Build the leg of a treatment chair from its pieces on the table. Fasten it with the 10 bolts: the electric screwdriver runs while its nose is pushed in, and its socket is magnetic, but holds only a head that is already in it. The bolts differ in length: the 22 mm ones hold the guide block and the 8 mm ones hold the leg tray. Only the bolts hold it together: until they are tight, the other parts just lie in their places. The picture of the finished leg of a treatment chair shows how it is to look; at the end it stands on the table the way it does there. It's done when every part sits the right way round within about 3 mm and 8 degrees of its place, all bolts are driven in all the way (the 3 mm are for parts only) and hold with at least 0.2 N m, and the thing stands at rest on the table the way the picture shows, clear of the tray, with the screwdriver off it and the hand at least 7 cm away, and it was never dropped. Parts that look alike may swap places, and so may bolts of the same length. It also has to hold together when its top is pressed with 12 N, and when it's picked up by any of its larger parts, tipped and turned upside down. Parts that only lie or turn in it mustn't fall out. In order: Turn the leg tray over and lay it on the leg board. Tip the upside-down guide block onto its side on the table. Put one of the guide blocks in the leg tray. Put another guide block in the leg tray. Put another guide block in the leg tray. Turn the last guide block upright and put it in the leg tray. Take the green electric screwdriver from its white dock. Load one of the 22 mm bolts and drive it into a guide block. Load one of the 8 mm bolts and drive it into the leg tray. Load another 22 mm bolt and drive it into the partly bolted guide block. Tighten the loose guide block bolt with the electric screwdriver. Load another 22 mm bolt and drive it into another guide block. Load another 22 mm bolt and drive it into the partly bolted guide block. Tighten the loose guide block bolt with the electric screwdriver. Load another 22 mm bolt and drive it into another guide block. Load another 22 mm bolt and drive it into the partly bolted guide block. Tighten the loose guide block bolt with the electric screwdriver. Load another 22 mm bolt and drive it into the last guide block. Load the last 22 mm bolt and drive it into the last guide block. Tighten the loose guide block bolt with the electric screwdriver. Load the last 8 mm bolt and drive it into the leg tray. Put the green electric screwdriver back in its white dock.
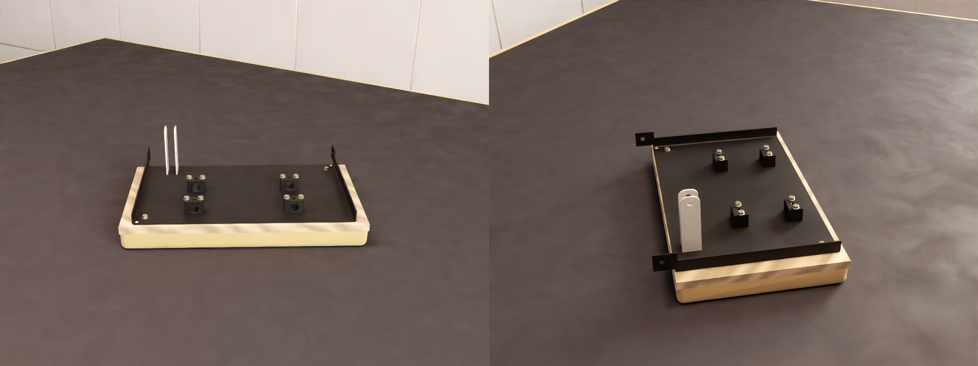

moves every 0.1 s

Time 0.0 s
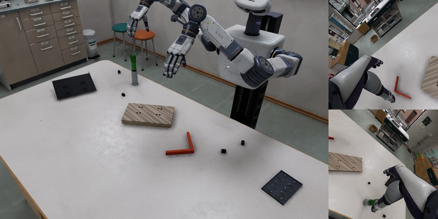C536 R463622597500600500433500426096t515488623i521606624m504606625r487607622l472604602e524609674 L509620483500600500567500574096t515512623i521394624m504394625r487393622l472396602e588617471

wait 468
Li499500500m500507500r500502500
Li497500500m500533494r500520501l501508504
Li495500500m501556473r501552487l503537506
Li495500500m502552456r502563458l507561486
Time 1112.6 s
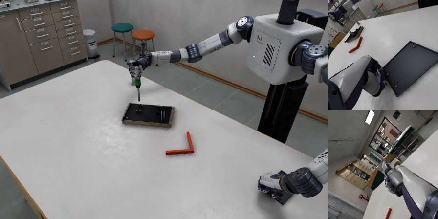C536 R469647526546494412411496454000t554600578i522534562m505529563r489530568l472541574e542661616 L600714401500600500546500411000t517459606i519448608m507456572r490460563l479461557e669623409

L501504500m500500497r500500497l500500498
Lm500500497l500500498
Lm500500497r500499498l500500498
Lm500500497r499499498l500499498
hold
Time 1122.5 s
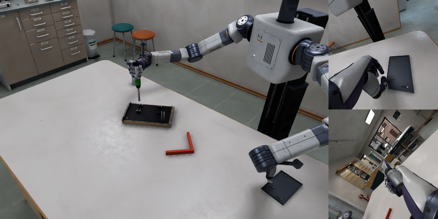C536 R469647526546494412411496454000t554600578i522534562m505529563r489530568l472541574e542660615 L602702410523597491462500407000t517464606i519442608m506457571r490460564l479461558e649624408

L500516500m500500502r500500502
L500508500m500500502
hold
hold
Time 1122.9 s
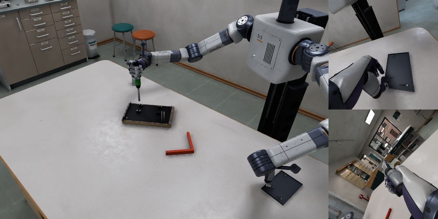C536 R469647526546494412411496454000t554600578i522534562m505529563r489530568l472541574e542660615 L602707410523597491462500408001t517465606i519441608m506457574r490460566l479461559e648626409

hold
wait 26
L501501500
L502504500
L503508499500499500500
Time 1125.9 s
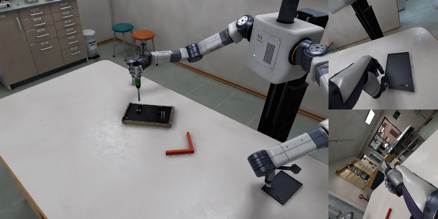C536 R469647526546494412411496454000t554600578i522534562m505529563r489530568l472541574e542660615 L603707410523597491462500407001t517465606i519441608m506457574r490460566l479461559e648626409

L505513498500498500500
L506516497500498500500
L506516497
L504513498500499500500
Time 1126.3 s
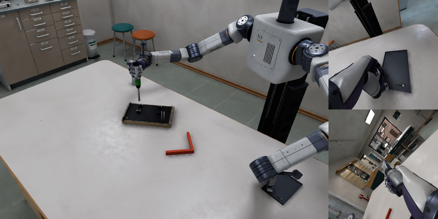C536 R469647526546494412411496454000t554600578i522534562m505529563r489530568l472541574e542660615 L605713408523597491464500407001t517465606i519441608m506457574r490460566l479461559e648628409

L502509500
L501507500
L500505500
hold
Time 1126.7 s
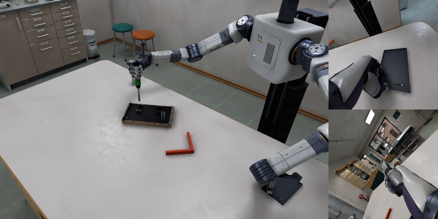C536 R469647526546494412411496454000t554600578i522534562m505529563r489530568l472541574e542660615 L605716409523597492465500406001t517465606i519441608m506457574r490460566l479461559e648629409

hold
L501501500
hold
hold
hold
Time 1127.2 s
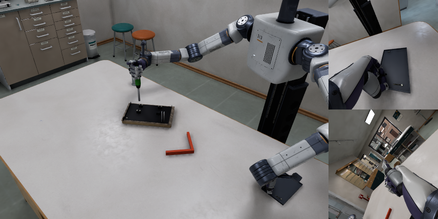C536 R469647526546494412411496454000t554600578i522534562m505529563r489530568l472541574e542660615 L605716409523597492465500406001t517465606i519441608m506457574r490460566l479461559e648630409

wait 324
L500501500
L500502500
Lt500495500i500505500
hold
Lt500496500i500505500
Lt500497500i500504500
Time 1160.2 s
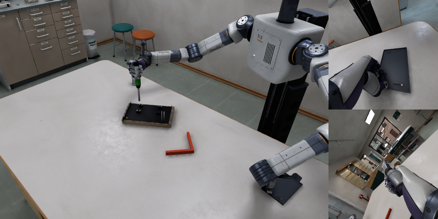C536 R469647526546494412411496454000t554600578i522534562m505529563r489530568l472541574e542660615 L605717409523597492465500406000t518461606i519446608m506457574r490460566l479461559e647630409

hold
Lt500502500i500501500
Lt500499498i500502498m500500499r500500499
L500502500i501503497m500500497r500500497l500500497
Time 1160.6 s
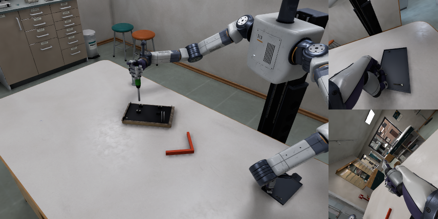C536 R469647526546494412411496454000t554600578i522534562m505529563r489530568l472541574e542660615 L605717409523597492465500406000t518461606i519447607m506457573r490460565l479461559e647630409

Lt501496498i501504498
Lt500497499m500500497r500500497
L501501500m500500497r500500497l501499498
Lt500496499m500500497l501499498
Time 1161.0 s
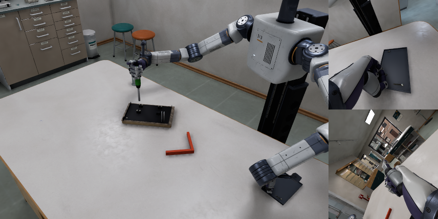C536 R469646527546494412411496454000t554600578i522534562m505529563r489530568l472541574e542660615 L605717409523597491465500406000t518461606i519448607m506457570r490460562l479460556e647630409

Lm500500497r500500497l501499498
Lm500500497l500500498
Lt500497499r500499498
Lm500499498l500500499
Lm500499500r500498499
hold
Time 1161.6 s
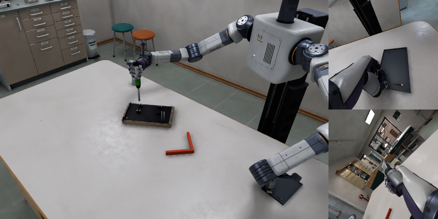C536 R469647527546494412411496454000t554600578i522534562m505529563r489530568l472541574e542660615 L605717409523597492465500406000t518461606i519448607m506456566r490459559l479460553e647630409

L501499500r500499500
L501495500
L500489499
L500484500t501495498i501504498m500500499r500500499l500499499
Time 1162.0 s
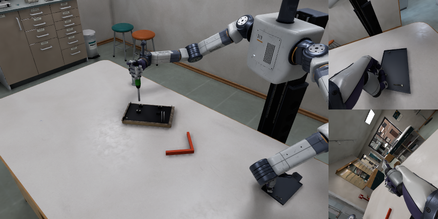C536 R469647526546494412411496454000t554600578i522534562m505529563r489530568l472541574e542660615 L605716409523597492465500406000t518461606i519448608m506456566r490458558l479460553e648629409

L500486500m500500498r499499498
Lm500500497l500499498
Lm500499498
hold
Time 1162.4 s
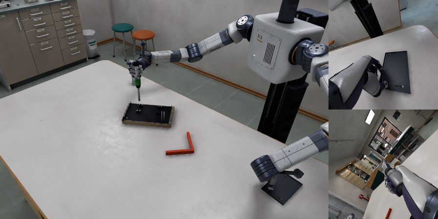C536 R469646527546494412411496454000t554600578i522534562m505529563r489530568l472541574e542660615 L605711409523597491464500407000t518460606i520448608m506456564r490457557l478458552e649628409

Lr500500499
Lm500500499
hold
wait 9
R501497499 L500499501
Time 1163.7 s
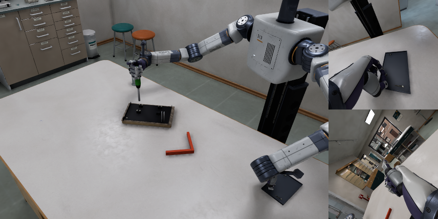C536 R469647526546494412411496454000t554600578i522534562m505529563r489530568l472541574e542660615 L605711409523597492465500406000t518460606i520448608m506455562r490457556l478458551e649628409

R502493497502500500500 L499496502499502501500
R504487493502501499500 L498493504498505501500
R507481486501501496500 L495491506497509502500
R512478477500502493500 L493490509496513502500
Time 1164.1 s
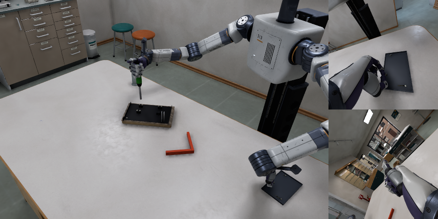C536 R471641523545493411411500455000t554600578i522534562m505529563r489530568l472541574e542659616 L603709410520597487457497410000t518460606i520448608m506455562r490457556l478458551e650627409

R517477467499502489500 L490489511495516502500
R521481460498503485500 L489488513495518502500
R524486456497503483500e497496497 L489487513494519502500
R525493454496503482500 L489487513494519503500
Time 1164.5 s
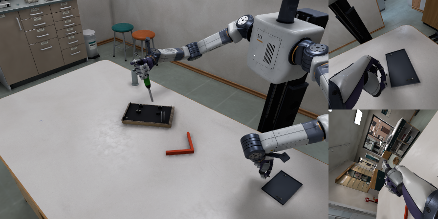C536 R479634507540481410411516457000t554600578i522534562m505529563r489530568l472541574e541658616 L599704414513596475437489423000t518460606i520448608m506455562r490457556l478458551e648625408

R525499452496504481500e494494491 L489487513494519502500
R526505450496504480500e491491489 L489487513494519502500
R526508450496504481500 L489488513494519502500
R527511451496503481500 L489489513495519503500t502496497e490493500
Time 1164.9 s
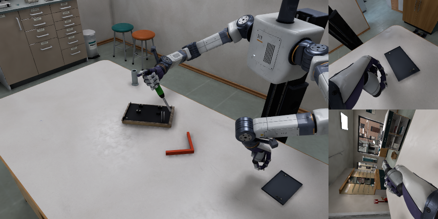C536 R487635490530468410415534460000t554600578i522534562m505529563r489530568l472541574e538656611 L595700419504594467422482440000t518460606i520448608m506455562r490457556l478458551e645623409

R526514454497503481500 L489491513495518503500
R525519457497503482500e485476477 L490493513494518503500
R521523461498503484500 L490495513494518502500
R520528464498503486500e500500470 L490497511495517502500
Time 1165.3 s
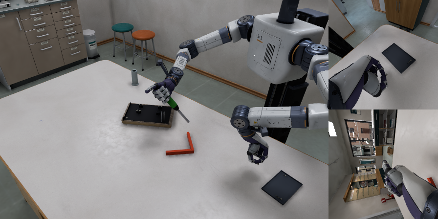C536 R496642473518458411424551460000t554600578i522534562m505529563r489530568l472541574e533650602 L590697423491591460410475463000t519461606i520448608m506455562r490457556l478458551e641621409

R520527469498502488500 L490499510495516502500
R520525473499502490500 L491499510495516502500
R518521479500501492500 L492499511495516502500
R515517484500501494500 L492499511495516502500
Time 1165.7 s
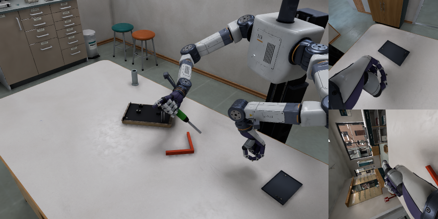C536 R504652462510454412430560461000t554600578i522534562m505529563r489530568l472541574e535653592 L586696427479588458405471485000t519461606i520448608m506455562r490457556l478458551e636621410

R512514490500501496500 L491499510495516502500
R510510493 L491500510495516503500
R507506496500500498500 L491499510495515503500
R506504498 L492499510496515502500
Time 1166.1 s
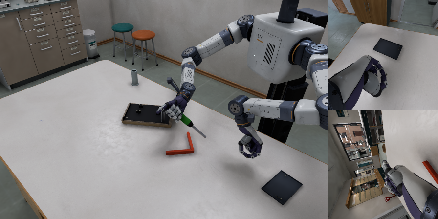C536 R508656459507453412432562461000t554600578i522534562m505529563r489530568l472541574e537656589 L582696432466584458406467510000t519461606i520448608m506455562r490457556l478458551e633621411

R503502499 L492499510496515502500
L492499509496514502500
L493499508495514502500
L493499508495513502500
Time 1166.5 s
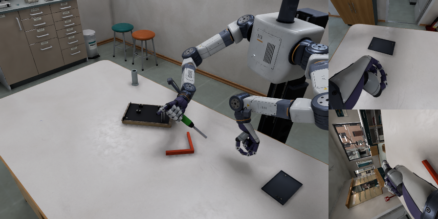C536 R508657459507453412433563461000t554600578i522534562m505529563r489530568l472541574e537656589 L578695435456581460411466530000t519461606i520448608m506455562r490457556l478458551e630621412

L493499508496513502500
L493499508496512502500
L493499507496512501500t500495498
L494500507497512502500
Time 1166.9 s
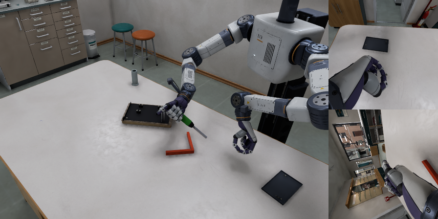C536 R508657459507453412433563461000t554600578i522534562m505529563r489530568l472541574e537656589 L575695438448578464418467546000t519460606i520448608m506455562r490457556l478458551e627622412

L495500506498512502500
L495500505499511503500
L495499505499511504500i500504497
L495499505499511505500
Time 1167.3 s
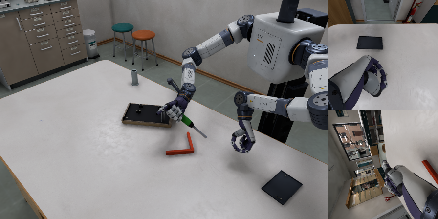C536 R508657459507453412433563461000t554600578i522534562m505529563r489530568l472541574e537656589 L573695440440574471428464559000t519460606i520448608m506455562r490457556l478458551e628621412

L495499506499511504500
L496500505500511504500
L496500505500511504500
L495500504500510504500
